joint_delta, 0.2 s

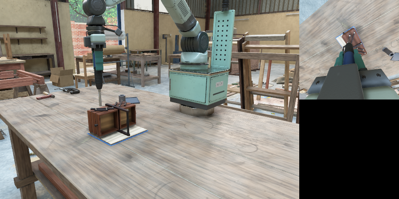R joints -3 41 -16 78 11 63 4, 564 -95 293, 0 0 -100, -32 -95 -1, 31. Camera 1030 668 389, -68 -69 -26, -71 70 -1

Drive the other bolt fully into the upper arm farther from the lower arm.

R494492500514499495504469
